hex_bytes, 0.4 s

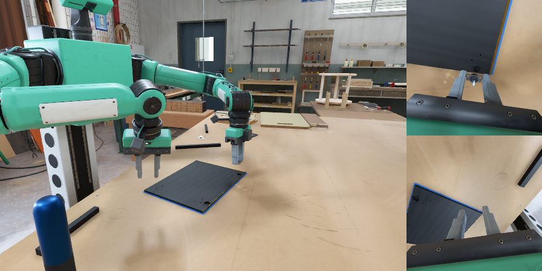R -145 271 590, -10 96 24, -98 -5 -19, 32. L 126 323 816, 1 100 -5, 57 3 82, 32. Base. Camera 391, 0 28 96, 100 0 0

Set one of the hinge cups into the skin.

8D48BC7E2867AE467BB657D68428F77B886B795FC9800800800
